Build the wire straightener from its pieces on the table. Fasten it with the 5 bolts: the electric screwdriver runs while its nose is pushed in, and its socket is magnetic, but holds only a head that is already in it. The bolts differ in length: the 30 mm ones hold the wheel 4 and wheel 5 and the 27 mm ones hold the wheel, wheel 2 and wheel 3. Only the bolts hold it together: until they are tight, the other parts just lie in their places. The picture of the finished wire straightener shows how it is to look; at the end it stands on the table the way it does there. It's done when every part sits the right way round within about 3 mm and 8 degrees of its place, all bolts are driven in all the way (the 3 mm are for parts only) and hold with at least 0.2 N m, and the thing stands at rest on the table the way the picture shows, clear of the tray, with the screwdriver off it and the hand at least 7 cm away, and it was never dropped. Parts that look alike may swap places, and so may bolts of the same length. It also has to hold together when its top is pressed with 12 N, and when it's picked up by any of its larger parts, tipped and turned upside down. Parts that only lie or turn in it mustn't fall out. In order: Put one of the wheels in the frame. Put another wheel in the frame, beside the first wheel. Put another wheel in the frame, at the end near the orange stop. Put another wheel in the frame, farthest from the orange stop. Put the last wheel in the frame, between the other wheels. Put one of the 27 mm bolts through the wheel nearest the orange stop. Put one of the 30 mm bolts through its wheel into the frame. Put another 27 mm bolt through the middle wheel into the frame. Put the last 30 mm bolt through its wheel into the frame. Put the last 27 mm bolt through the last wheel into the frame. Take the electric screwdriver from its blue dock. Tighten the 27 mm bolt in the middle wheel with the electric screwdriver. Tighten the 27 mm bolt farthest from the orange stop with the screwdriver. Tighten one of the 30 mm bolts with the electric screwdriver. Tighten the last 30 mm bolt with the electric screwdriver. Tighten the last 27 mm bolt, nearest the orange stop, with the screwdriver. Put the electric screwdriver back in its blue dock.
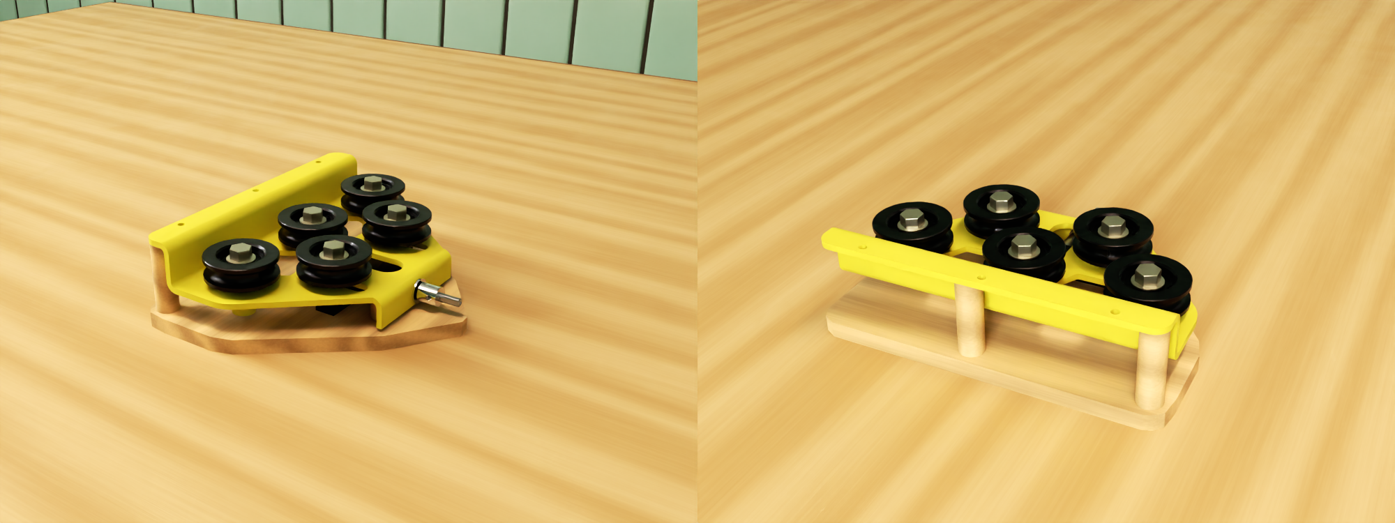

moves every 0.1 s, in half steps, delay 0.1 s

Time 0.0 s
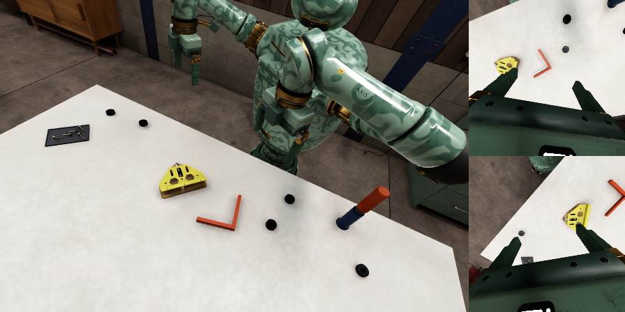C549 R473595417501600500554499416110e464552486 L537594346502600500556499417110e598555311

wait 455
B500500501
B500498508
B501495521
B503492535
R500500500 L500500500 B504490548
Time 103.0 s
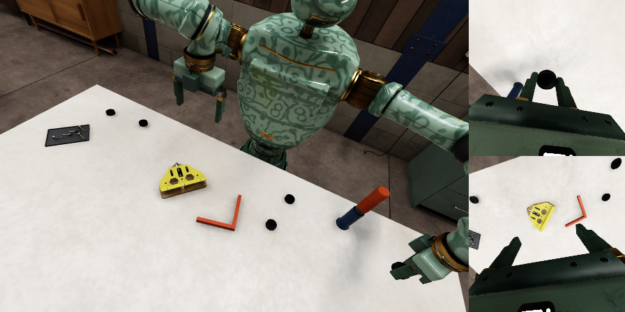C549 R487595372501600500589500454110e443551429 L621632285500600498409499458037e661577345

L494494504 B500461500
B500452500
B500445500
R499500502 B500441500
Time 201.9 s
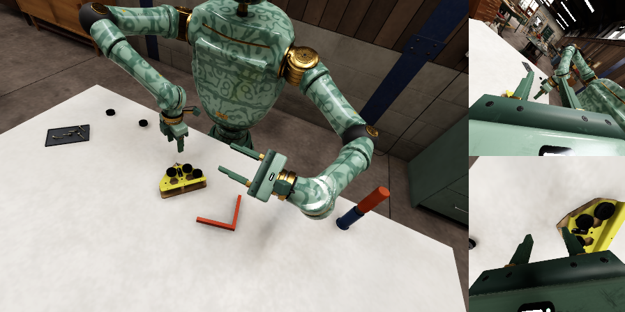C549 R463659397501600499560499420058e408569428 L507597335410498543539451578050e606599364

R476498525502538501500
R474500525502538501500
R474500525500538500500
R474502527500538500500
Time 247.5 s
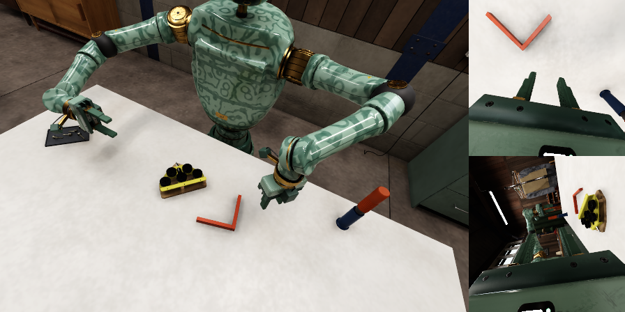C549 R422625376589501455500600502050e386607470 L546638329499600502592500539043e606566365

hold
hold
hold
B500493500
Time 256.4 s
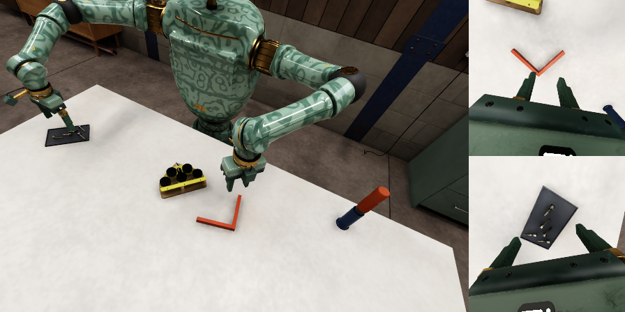C549 R352661410500600500411500547110e355584481 L520638342499600502592500539043e578566379

B500458500
B500456500
B500461500
B500473500
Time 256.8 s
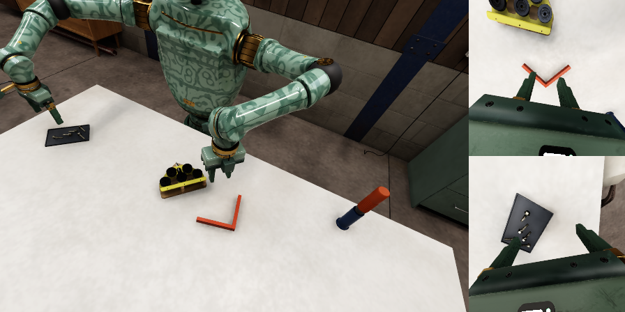C549 R335662419500600500412500547110e339584489 L503638350500600502592499539043e562566387

B500487500
hold
hold
hold
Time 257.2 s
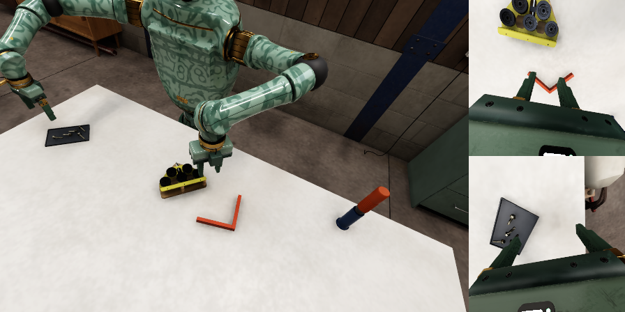C549 R331661420500600500412500547110e336584490 L499638352500600502592499539043e559566388

hold
hold
hold
hold
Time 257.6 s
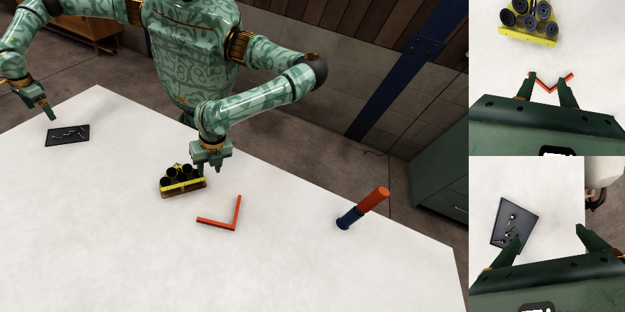C549 R331661421500600500412500547110e336584490 L499638352500600502592499539043e559566388

hold
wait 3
R503498497501506498500
R507498492501514496500
R512498485502524494500
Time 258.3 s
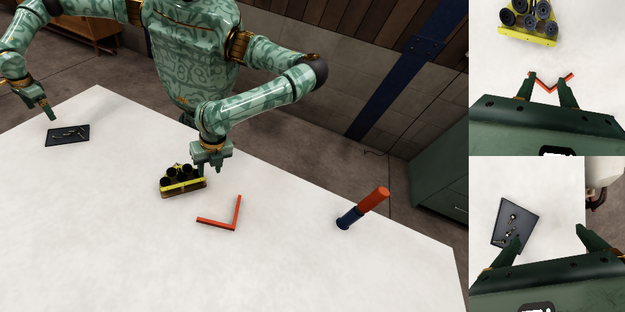C549 R331661420501600500413501549110e336584489 L499638352500600502592499539043e560566388

R516498480503532491500
R516500478503536491500
R517502476503536491460
R517502476505536491460
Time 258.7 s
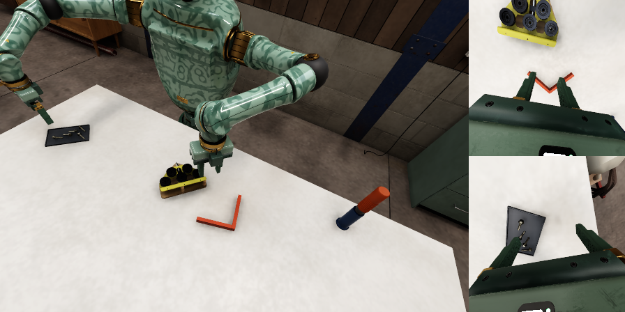C549 R334661415507600502427504568110e338586484 L499638352500600502592499539043e559566388

R516504478506534489460
R516504478506534489460
R516506478505534491460
R516508478507536492483
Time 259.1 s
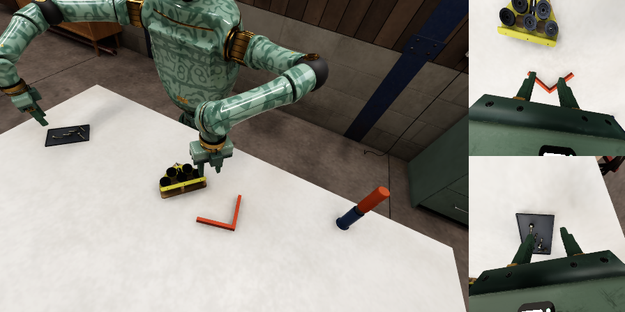C549 R337662410516599503448506585026e340588478 L499638352500600502592499539043e559566388

R516510478510536491500
R516512478510534491500
R517514476509532493500
R515512482508528494500
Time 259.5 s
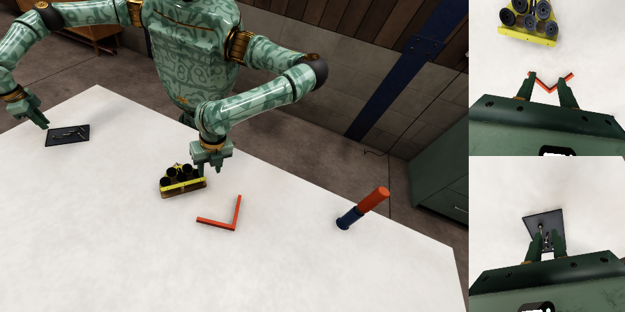C549 R340665405523597505472502596019e343591471 L499638352500600502592499539043e559566388

R511508487506520496500
R505504493503512497500
hold
hold
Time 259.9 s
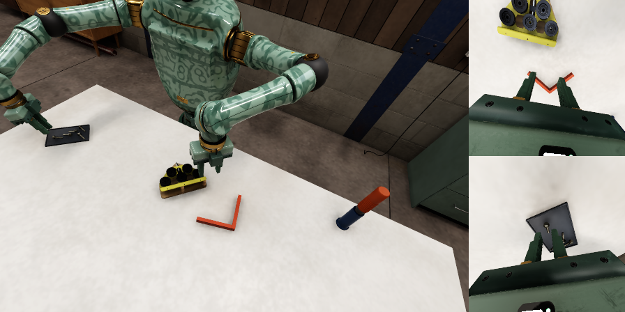C549 R342667403527596506485499599019e345593468 L499638352500600502592499539043e559566388

hold
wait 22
R502502501
R500516500
R499530502
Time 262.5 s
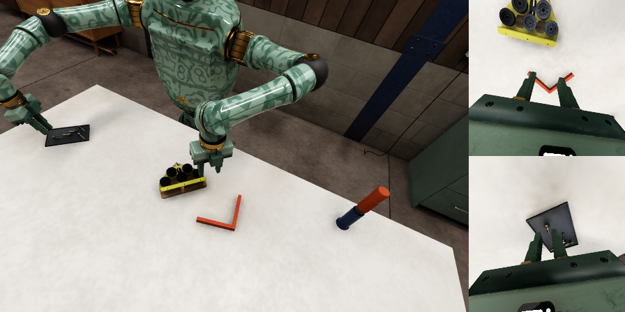C549 R342668403527596505484499599019e345594468 L499638352500600502592500539043e560566388

R499536504
R499534504
R499528502
R502520501
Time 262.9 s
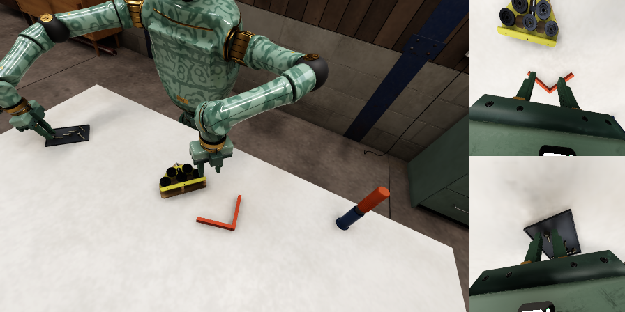C549 R342676403527596506484499599019e347598467 L499638352500600502592499539043e560566388

R500510500
hold
hold
R499502502499500502480
hold
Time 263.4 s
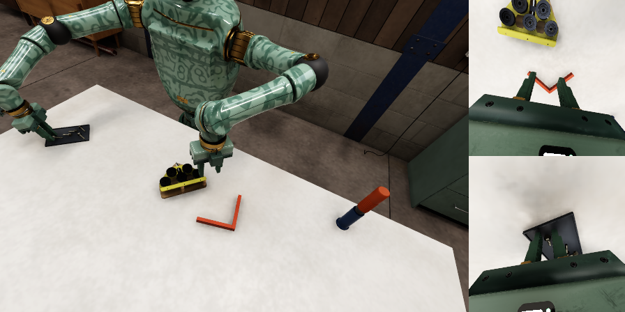C549 R342677403527596505484499599019e347599467 L499638352500600502592500539043e560566388

R499502502500500500500
hold
hold
hold
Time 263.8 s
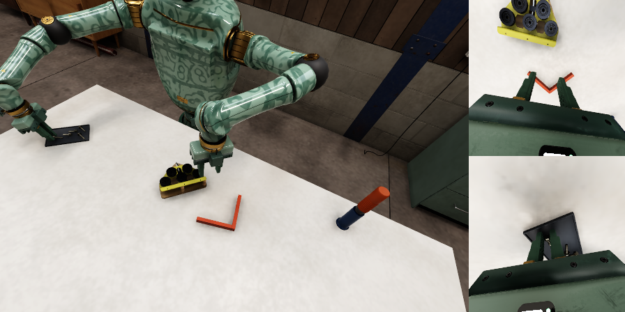C549 R342677403527596505484499599013e347599467 L499638352500600502592500539043e559566388

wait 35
R501496503 L503500499
R501476503 L515506495
R507450498498498499500 L532514488e521524507
R524438494495490496500e488464510 L550522478
R539442491492482493500 L561528471e528528512
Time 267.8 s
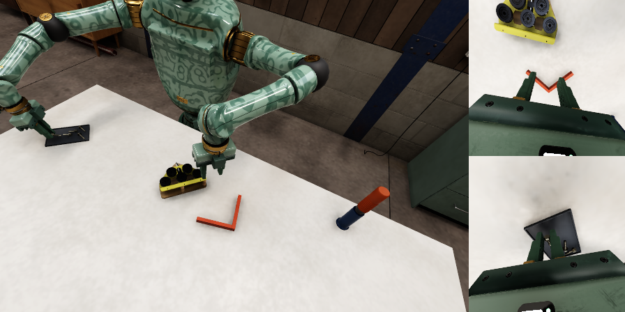C549 R343671403527596504483500599013e344594469 L503640350500600502592499539043e563570389

R553452487486474491500 L562528469
R566468487485470488500 L561532473e526532511
R569472484483468488500e501494503 L547522476
R569476486486468486500 L533514484e511512506
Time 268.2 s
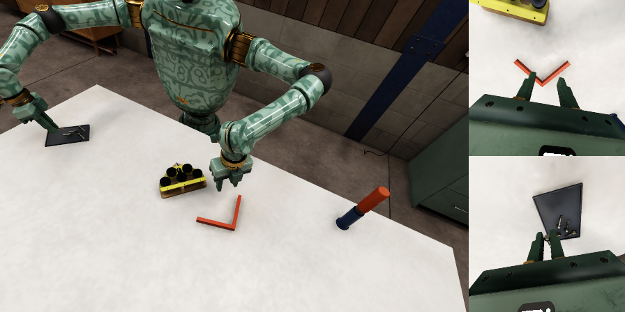C549 R355662400532595501465511593013e343591471 L516647344500600502592499539043e568574392

R569472484483470488500 L517502493
R569484484483470488500e504504495
R566478481479470488500
R569482486478470490500
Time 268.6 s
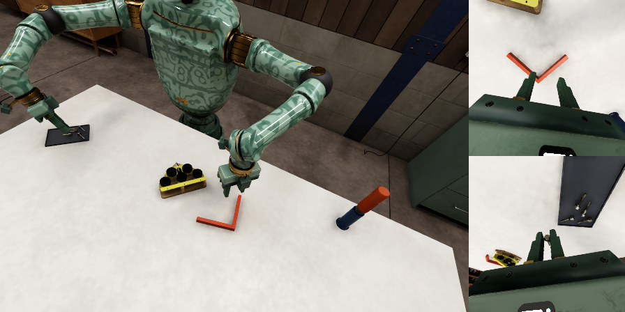C549 R370656396541591498446526580013e344591470 L519648342500600502592499539043e568575392

R570482489478470490500
R569482484478470490500
R569484486480470491500
R570486487480470491500
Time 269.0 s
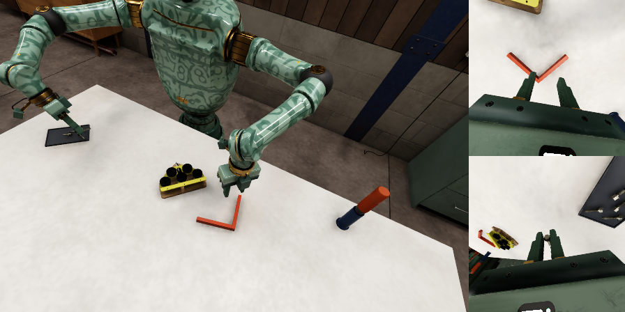C549 R385653393548588493432542561013e345593468 L519648342500600502592499539043e568575392

R571486485476472491500
R571486485476472491500
R569488486476472491500
R569488486474474491500
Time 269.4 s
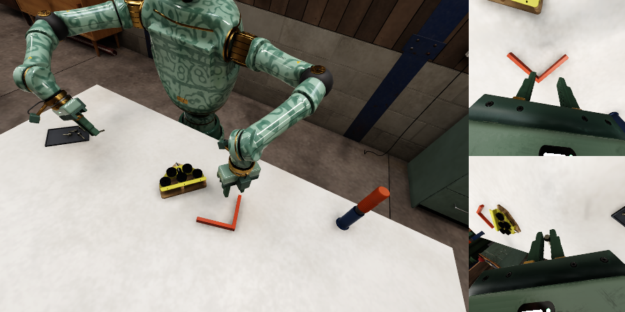C549 R400650389555583490424554537013e348596464 L519648342500600502592499539043e568575392

R569488486473474492500
R569488486475474493500
R570488487475474493500
R570490487472474494500
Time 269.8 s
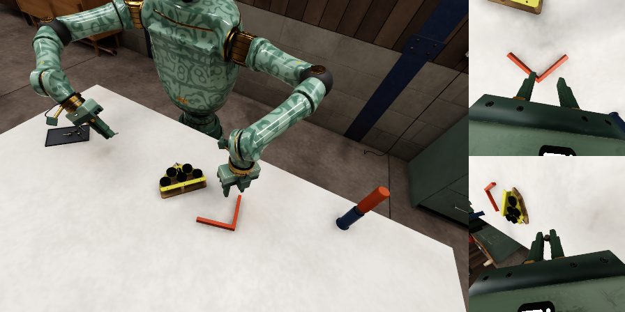C549 R415647386561578486423562511013e351599460 L519648342500600502592499539043e568575392

R569490486470476494500
R569492486470476494500
R569494486470476494500
R570496487470476494500
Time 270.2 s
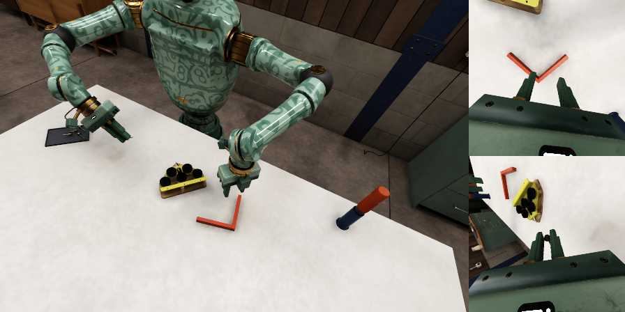C549 R430645383567572482426565483013e356603456 L519648342500600502592499539043e568575392

R572498488470478496500
R571498485470478496500
R569498484470480496500
R567498484468480495500
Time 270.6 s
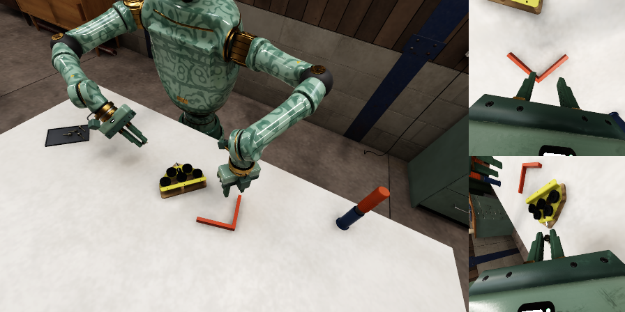C549 R446645381573565479433560457013e363608451 L519648342500600502592499539043e568575392

R567500486467480497500
R566502487467482497500
R567504486467482497500
R567506486467482497500
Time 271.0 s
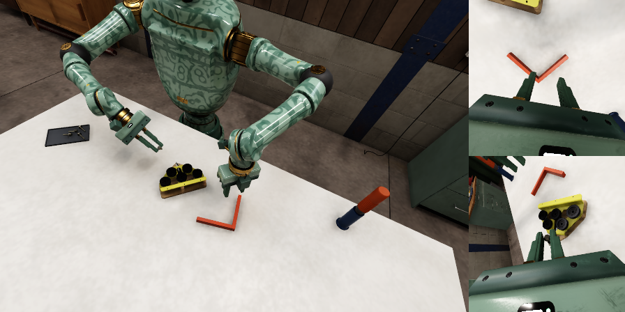C549 R460645378577558475442549434013e372613446 L519648342500600502592499539043e568575392

R567508486467482499500
R566506487467484499500
R568506488467484499500
R567508486465486498500
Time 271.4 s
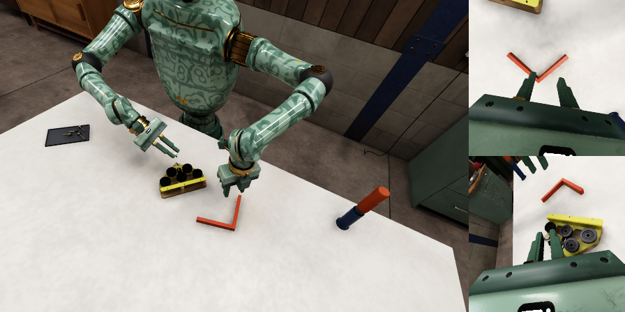C549 R474647375581551473453531417013e382618443 L519648342500600502592499539043e568575392

R564510487465486498500
R559512489468486499500
R545520493477490500500
R529530496485494499500
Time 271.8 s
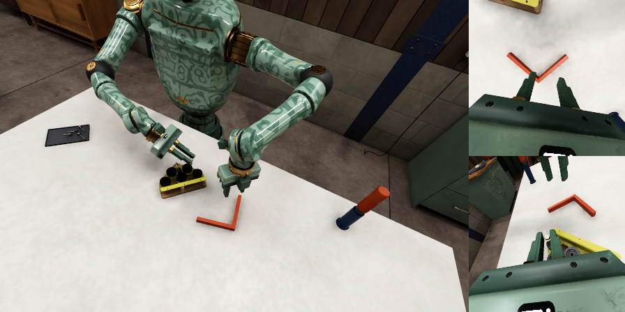C549 R488650372585544471463510408013e393623442 L519648342500600502592499539043e568575392

R514536496
R506534500
R502522501
hold
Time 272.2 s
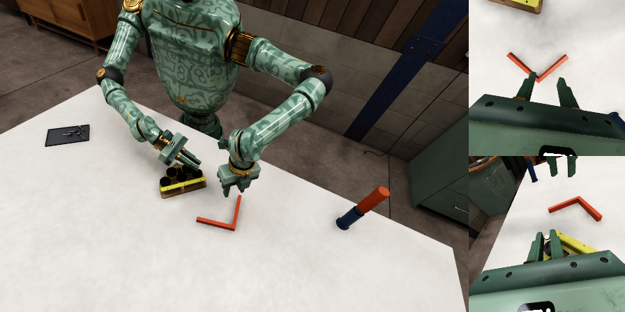C549 R491657372586542470464507407013e397627443 L519648342500600502592499539043e568575392

hold
hold
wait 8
R499502502
R499506502
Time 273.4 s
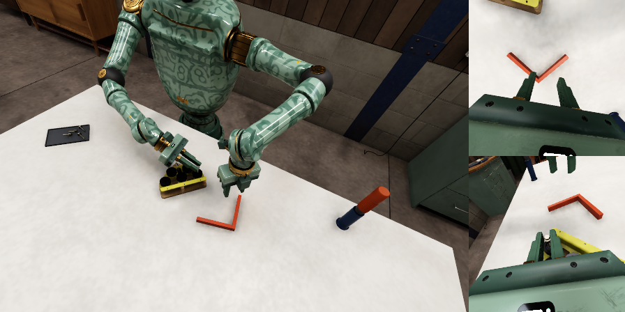C549 R491658372586542470464506407013e397627443 L519648342500600502592499539043e568575392

R501510503
R502510501
R502510501
R499498502
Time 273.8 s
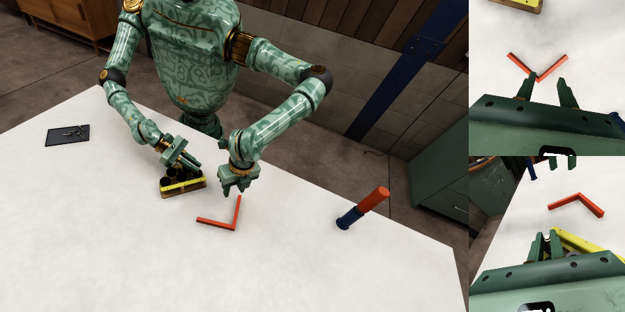C549 R491659372586542470465506407013e398628443 L519648342500600502592499539043e568575392

hold
hold
hold
hold
R500500500
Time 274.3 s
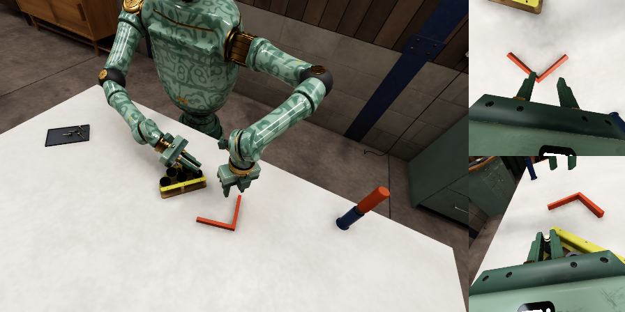C549 R491659372586542470464506407013e397628443 L519648342500600502592499539043e568575392

hold
R502500501
R504502501
hold
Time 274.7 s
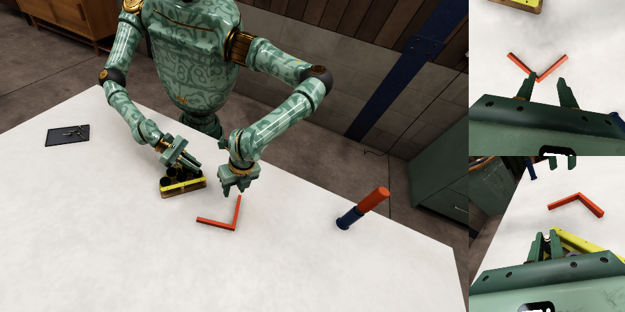C549 R491659372586542470464506407013e398628443 L519648342500600502592499539043e568575392

R501502503
hold
R499502504499500502500
R497502503
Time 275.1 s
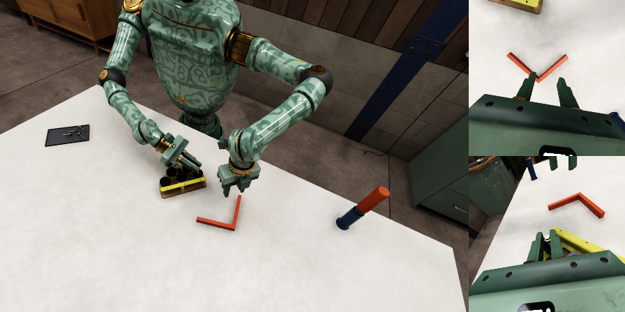C549 R491659372586542470464506407013e397628443 L519648342500600502592499539043e568575392

R495502502
hold
R496502499
hold
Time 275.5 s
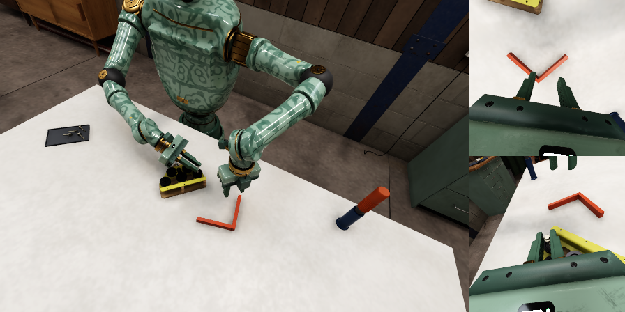C549 R490659372586542470464506407013e397628443 L519648342500600502592499539043e568575392

R499502497
hold
R503498499
R503500499
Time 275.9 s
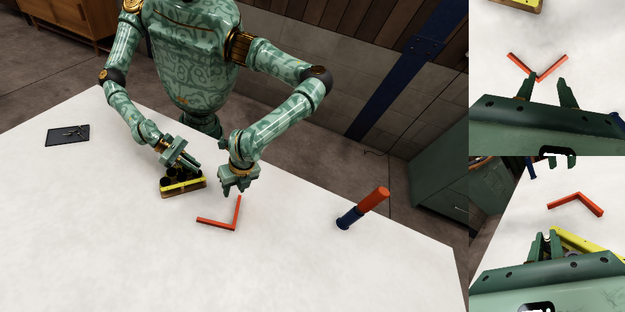C549 R490660371585543470464506407013e397628443 L519648342500600502592499539043e568575392

R503502499
R502502501
R501500504
hold
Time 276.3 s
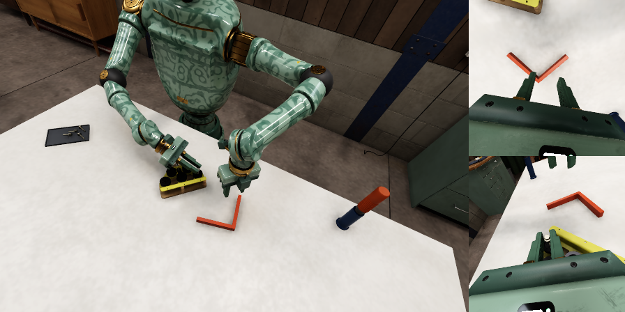C549 R491660371585543470464506407013e398628443 L519648342500600502592499539043e568575392

hold
R499500502
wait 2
R500502500
R500506500
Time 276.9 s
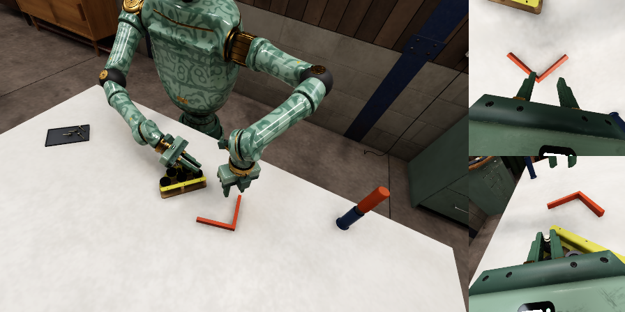C549 R491661372585543470464506407013e398628443 L519648342500600502592499539043e568575392

R501508503
R501508503
R500508500
R500508500
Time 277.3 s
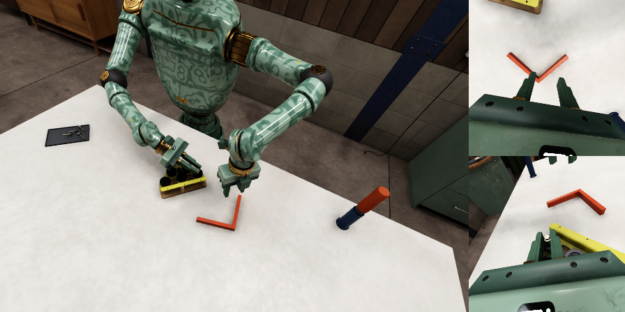C549 R491663372585543470464506407013e399629444 L519648342500600502592499539043e568575392

R500508500
hold
hold
hold
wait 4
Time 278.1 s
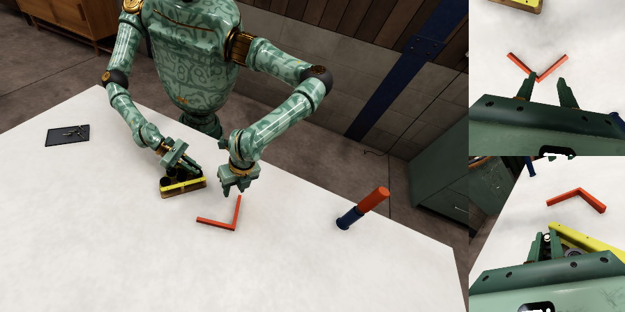C549 R491664372585543470464506407013e399630444 L519648342500600502592499539043e568575392

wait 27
R501498503500500500515
R501498503500500500508
hold
hold
R497496501
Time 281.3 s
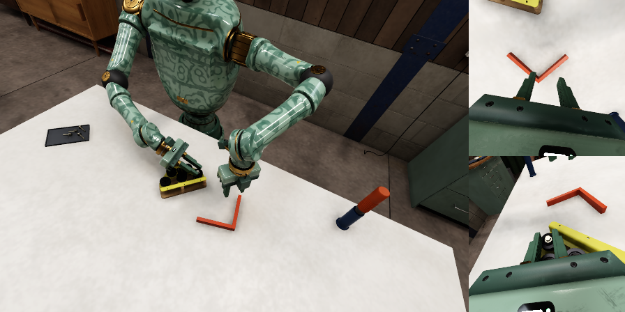C549 R491664372585543470464506407021e399630444 L519648342500600502592499539043e568575392

R488476504
R478458509501502498500e457478495
R468460512511506498500
R461474514523512500500
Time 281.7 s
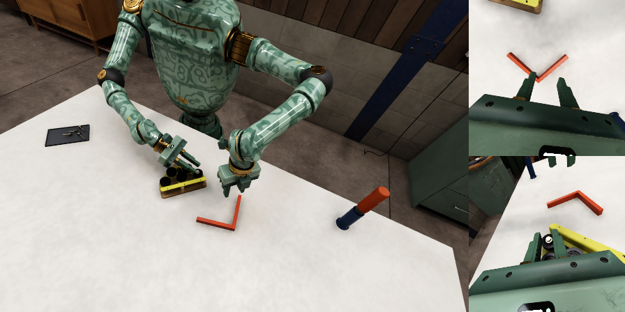C549 R488658373585542469463507407021e392626444 L519648342500600502592499539043e568575392

R457488514530516500500
R452496515532518499500
R452498515533518497500
R454500515533518497500
